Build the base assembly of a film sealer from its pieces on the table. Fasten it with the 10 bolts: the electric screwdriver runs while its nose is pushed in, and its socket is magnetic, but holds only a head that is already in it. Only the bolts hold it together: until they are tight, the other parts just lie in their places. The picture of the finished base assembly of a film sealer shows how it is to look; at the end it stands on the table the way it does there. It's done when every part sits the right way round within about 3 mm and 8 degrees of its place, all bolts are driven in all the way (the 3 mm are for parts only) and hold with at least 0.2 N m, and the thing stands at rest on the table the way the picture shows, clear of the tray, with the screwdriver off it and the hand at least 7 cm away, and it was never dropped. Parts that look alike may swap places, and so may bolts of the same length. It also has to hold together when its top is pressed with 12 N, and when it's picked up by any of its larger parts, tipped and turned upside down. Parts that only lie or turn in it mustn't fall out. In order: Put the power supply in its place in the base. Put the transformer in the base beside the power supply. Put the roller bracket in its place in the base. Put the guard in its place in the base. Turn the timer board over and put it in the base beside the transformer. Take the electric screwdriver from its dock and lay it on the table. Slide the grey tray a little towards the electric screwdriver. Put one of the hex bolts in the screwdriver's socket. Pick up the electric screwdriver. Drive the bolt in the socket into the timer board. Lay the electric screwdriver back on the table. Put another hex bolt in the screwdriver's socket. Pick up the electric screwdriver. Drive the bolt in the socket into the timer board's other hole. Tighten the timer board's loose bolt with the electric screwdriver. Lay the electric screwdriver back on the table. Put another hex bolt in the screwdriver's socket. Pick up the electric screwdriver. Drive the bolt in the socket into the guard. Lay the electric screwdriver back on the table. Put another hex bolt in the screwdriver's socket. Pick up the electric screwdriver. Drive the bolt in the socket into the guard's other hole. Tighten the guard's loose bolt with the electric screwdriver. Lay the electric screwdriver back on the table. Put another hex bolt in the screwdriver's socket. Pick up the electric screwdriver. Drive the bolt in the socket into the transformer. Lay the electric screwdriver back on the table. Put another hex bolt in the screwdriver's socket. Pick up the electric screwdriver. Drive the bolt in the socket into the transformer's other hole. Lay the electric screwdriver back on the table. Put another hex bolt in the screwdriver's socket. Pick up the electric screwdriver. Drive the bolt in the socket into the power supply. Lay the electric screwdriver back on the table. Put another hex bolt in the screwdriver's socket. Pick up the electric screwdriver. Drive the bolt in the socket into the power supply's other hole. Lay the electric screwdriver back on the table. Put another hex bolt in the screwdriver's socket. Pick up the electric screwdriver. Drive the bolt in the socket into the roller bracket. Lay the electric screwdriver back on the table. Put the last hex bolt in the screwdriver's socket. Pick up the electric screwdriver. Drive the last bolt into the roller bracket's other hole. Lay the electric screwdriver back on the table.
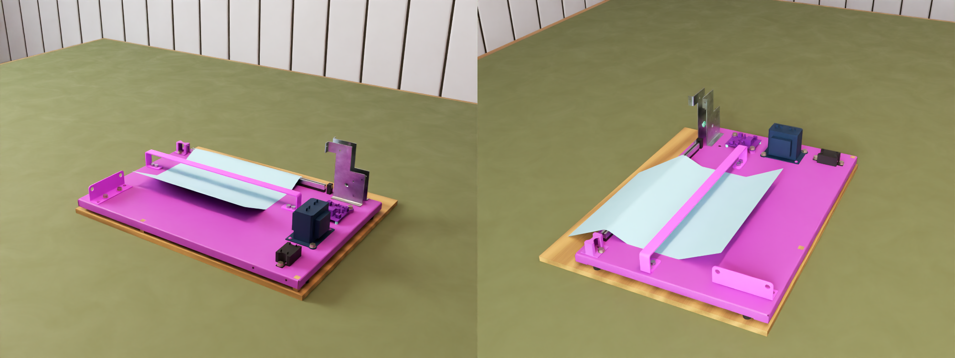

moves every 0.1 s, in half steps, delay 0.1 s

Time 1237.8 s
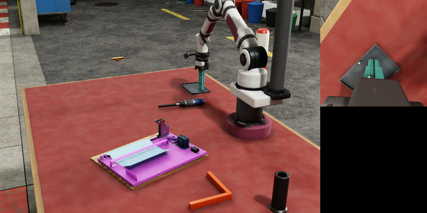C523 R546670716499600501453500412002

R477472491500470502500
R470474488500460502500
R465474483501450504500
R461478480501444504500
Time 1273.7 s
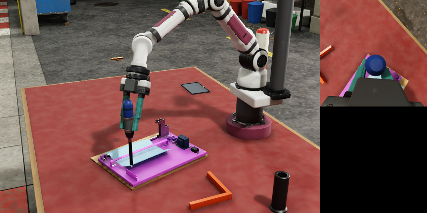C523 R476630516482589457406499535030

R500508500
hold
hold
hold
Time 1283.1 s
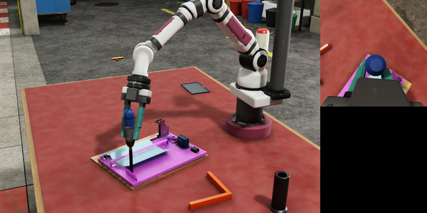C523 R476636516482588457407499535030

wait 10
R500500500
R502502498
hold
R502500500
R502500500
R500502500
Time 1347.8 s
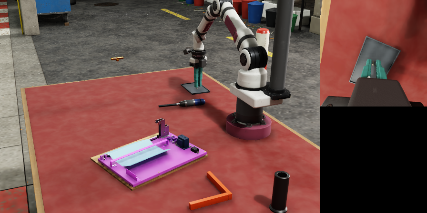C523 R543669720500600500420500439011

R500508500
R500512498
R502512498500500500497
R502512500
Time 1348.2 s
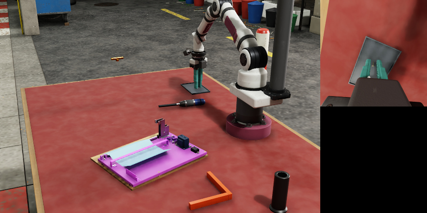C523 R543671719500600500420500439014

R500508500
R500504500
hold
R500500502
hold
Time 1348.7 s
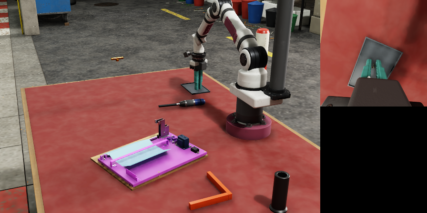C523 R543672720500600500420500439011

R500500500500500500503
hold
hold
R500500500500500500497
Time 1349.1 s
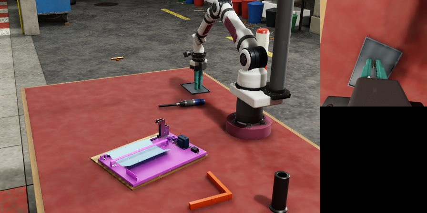C523 R543672720500600500420500439014

R500500500500500500497
R500500500500500500497
hold
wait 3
R500500500500500500497
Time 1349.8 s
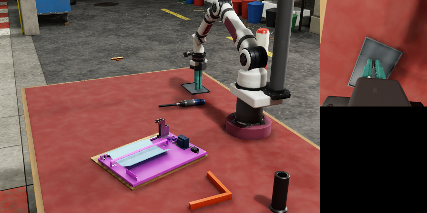C523 R543672720500600500420500439008

hold
hold
hold
hold
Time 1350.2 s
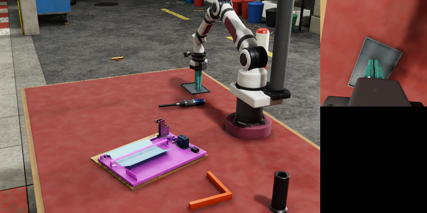C523 R543672720500600500420500439002

hold
hold
hold
hold
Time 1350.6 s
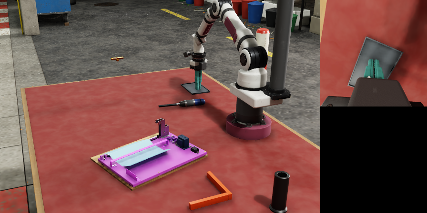C523 R543672720500600500420500439002

hold
hold
hold
hold
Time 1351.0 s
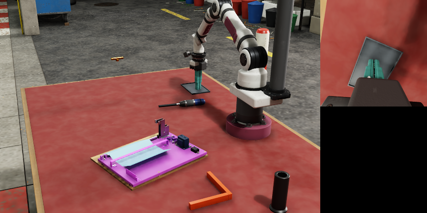C523 R543672720500600500420500439002

hold
hold
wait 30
R500498500500500500497
R498494500500498500500
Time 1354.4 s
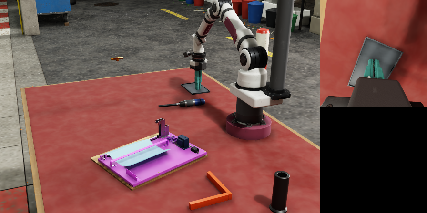C523 R543672720500600500420500439003

R496488497500496500500
R493482496500488502500
R487476493500480502500
R480474488500468502500
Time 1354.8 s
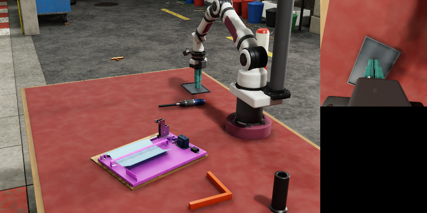C523 R542669719499600500424499435002

R475474483502458502500
R470476479501448504500
R466480479501442504500
R464484478501438504500
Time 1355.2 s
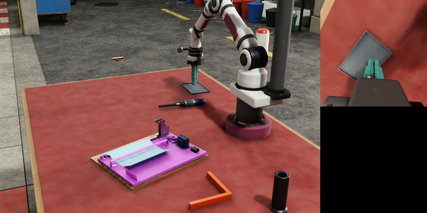C523 R536664715497600501450500414002

R464488478501438504500
R464490476503438505500
R464490476503438505500
R464490474503438505500
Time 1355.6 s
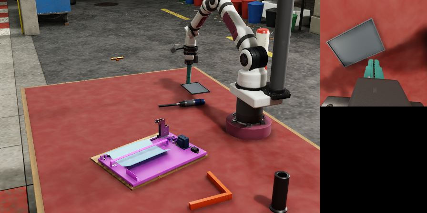C523 R529661710494600502493501400002

R464490474504436503500
R465494472505436503500
R467494471505438503500
R467492471505438503500
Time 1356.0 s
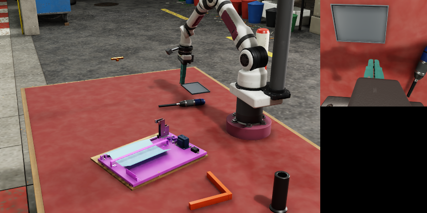C523 R521660704491600502539506408002

R467492471505438503500
R469494471505438503500
R471496472505438503500
R472496470505438503500
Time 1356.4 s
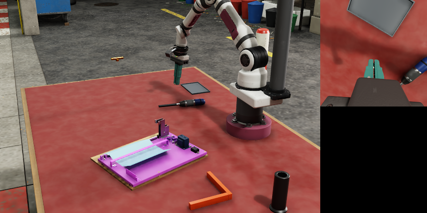C523 R514658698489599503576511435002

R472496470507438504500
R470498469507438504500
R472500468508438502500
R472498468508438502500
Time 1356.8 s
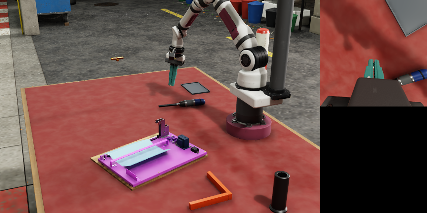C523 R508658691486599503596515477002

R474498468509438504500
R476500468509438504500
R477502465510438502500
R477502465510438502500
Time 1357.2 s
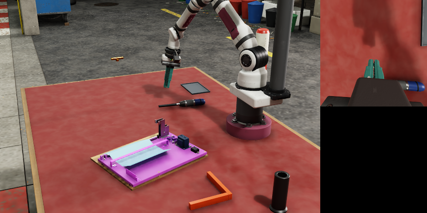C523 R503658684483598503596516523002

R477504463510438502500
R477504463512438502500
R477506461512438502500
R479506461512438502500
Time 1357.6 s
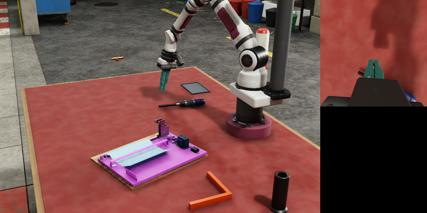C523 R498658677480598503576513564002

R481508463512440502500
R481510463512440500500
R481510463512438500500
R481512465514438501500
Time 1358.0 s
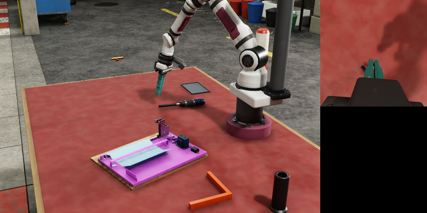C523 R494660669478598503540506592002

R483514466514440503500
R485516466512444502500
R488518469512448502500
R493520476510458500500
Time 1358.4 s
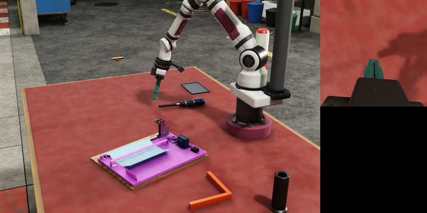C523 R490664661476597503493495600002

R495522483508468502500
R500522488504480501500
R504518493502490500500
R505512497
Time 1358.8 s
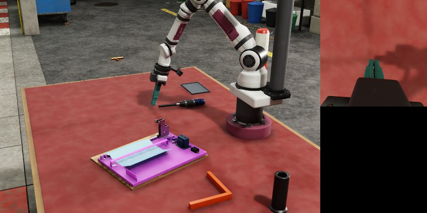C523 R490668658475597503477491597002

R504508499
hold
hold
hold
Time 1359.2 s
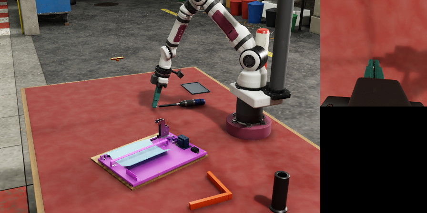C523 R491670658475597503477491597002

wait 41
R502500500
R504500501
R504500501
R504500501
R504500501
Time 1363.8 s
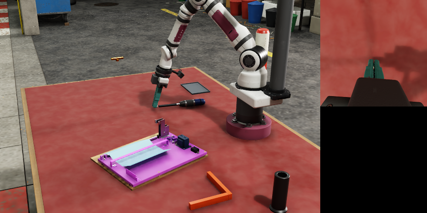C523 R491670658475597503477491597002

hold
hold
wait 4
R502500500
R504500501
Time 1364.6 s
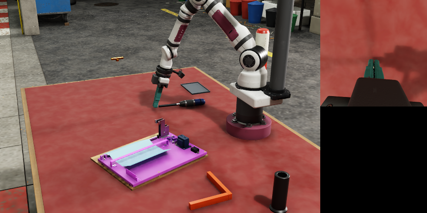C523 R492670658475597503477491597002

R504500501
R504500499
R504498501
R504498503498500500500
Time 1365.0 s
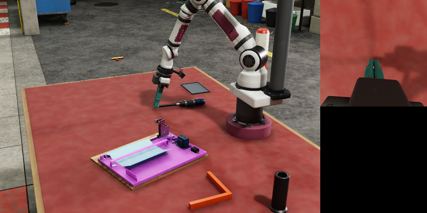C523 R493670658475597503477491597002

R504500501487500495500
R502500498475500493500
R502500500471500494500
R502498502469500494500
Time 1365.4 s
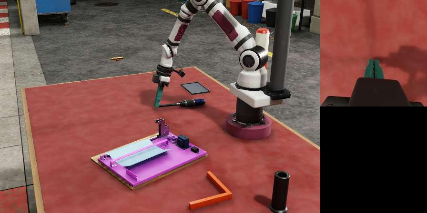C523 R493669658478597491476503597002

R502500500469500494500
R502500500471500494500
R502500500471500494500
R502500502469500492500
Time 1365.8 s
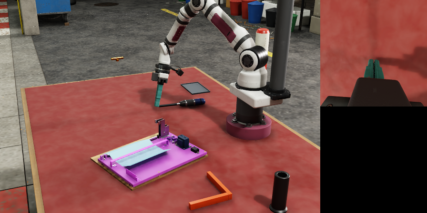C523 R494669658483594470477526594002

R504500501469500492500
R504498501469500494500
R504498501471500494500
R504500501471500494500
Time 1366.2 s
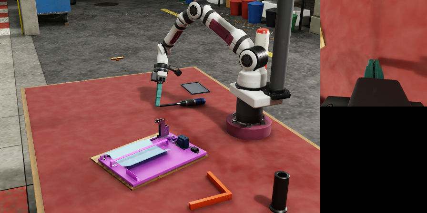C523 R494669659488585449479548585002

R504502501469500494500
R504502499469500494500
R502502498469500492500
R502500500469502492500
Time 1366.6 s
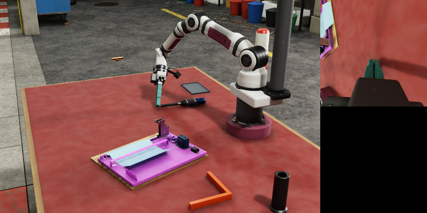C523 R495669658492572431481567572002

R502500500469502494500
R500500498473500494500
R500500498482500496500
R500500500496500499500
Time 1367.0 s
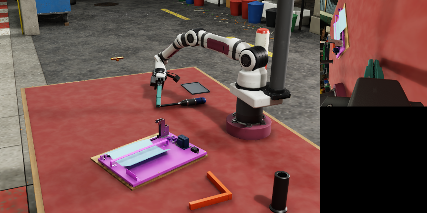C523 R495669658496557418485581557002

R502500500514500503500
R504500501525500505500
R504500501529500506500
R504498501531500506500
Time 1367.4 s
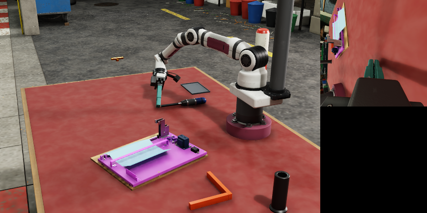C523 R496669658494565425483574565002

R504498501527500506500
R502498500522500504500
R500498500512498502500
R496498501
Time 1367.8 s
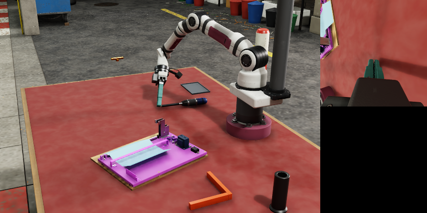C523 R496669658490577438481560578002

R494500501500500500500
R494500499
R496500499
hold
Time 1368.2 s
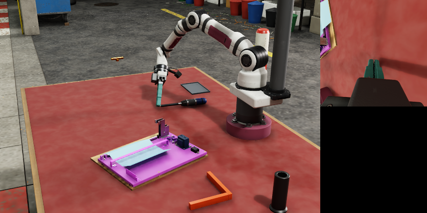C523 R495669659491578438480560578002

hold
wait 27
R500500500500500500514
R500500500500500500508
hold
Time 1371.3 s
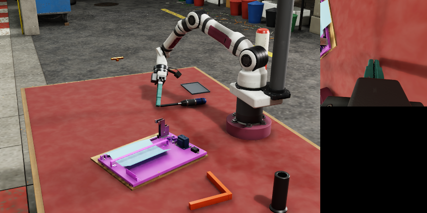C523 R495669659491578438480560578010

hold
hold
hold
hold
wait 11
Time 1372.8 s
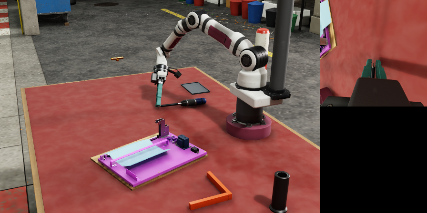C523 R495669659491578438480560578010

hold
R500498500
R500496502
R501494504
R502488509
R504482511498502500505
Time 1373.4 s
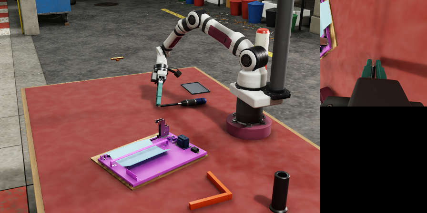C523 R495668660491578438480560578010

R506476511495508497500
R510472510491514492508
R515470507486522489500
R518470504479530485506
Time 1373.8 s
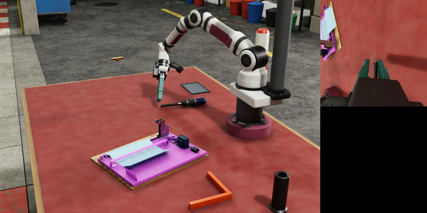C523 R497662662488574434491565575020

R520472502473538480500
R524476501470542476505
R524482501468546475500
R522486501466548475505
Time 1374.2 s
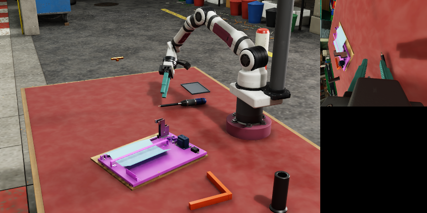C523 R502657662477563426524578558031

R523488499466548475500
R525490499466546475505
R524490503466546477500
R521490506466546475504
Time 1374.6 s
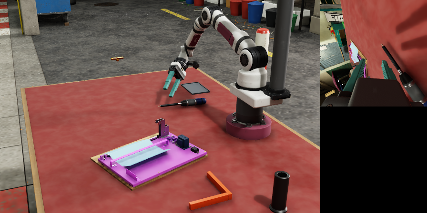C523 R507654662459549423553581524041

R521492506468548475500
R522494504468548475500
R522498504466546475500
R524502505466546475500
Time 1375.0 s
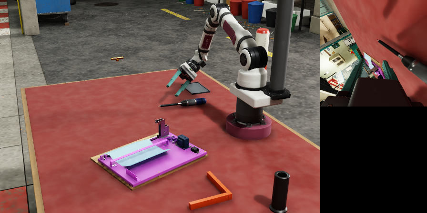C523 R511653663441540430569571483045

R524504505468546475500
R521504506468546475504
R523504507468546475500
R525506507468546475500
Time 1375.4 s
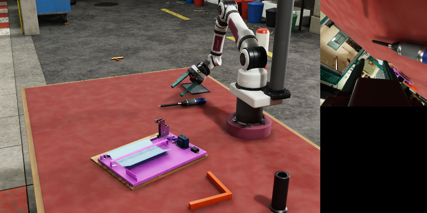C523 R516654665426537444567549444049

R527510508468546475497
R527516506468546475500
R525518505468546475500
R525518505470544476500
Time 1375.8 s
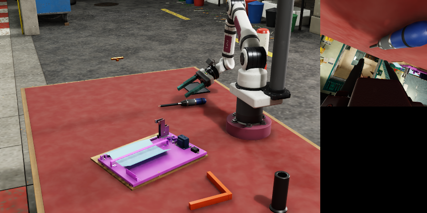C523 R522657666416541463548522415046

R522520504473536480500
R518518502479528483500
R514514501486520489500
R508510500493512493500
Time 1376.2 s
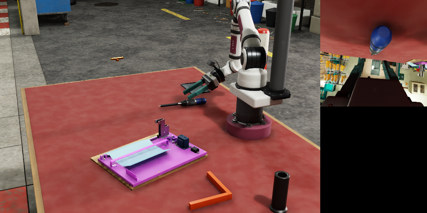C523 R526661667414546475529502404046

R502506498497506495500
hold
hold
hold
hold
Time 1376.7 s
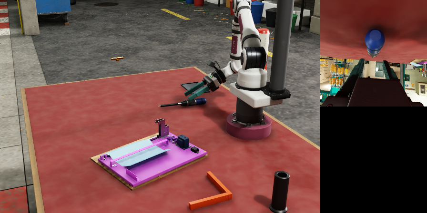C523 R526662667415547477526500403046

hold
hold
hold
hold
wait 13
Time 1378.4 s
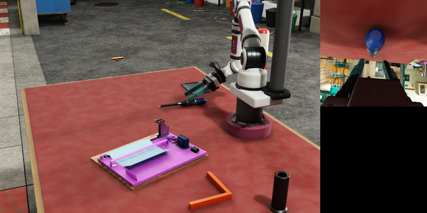C523 R526662667415547477526500403046

hold
hold
hold
hold
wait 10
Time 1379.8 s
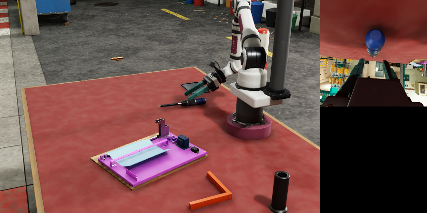C523 R526662667415547477526500403046

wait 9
R502502502
R502506502500498500500
R500512502
R497518504
R499526504
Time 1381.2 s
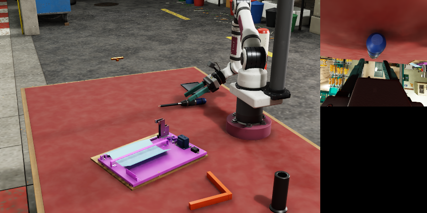C523 R526664668415547476527500404046

R502528502500498500500
R502526500
R500520502500500500496
R500514502
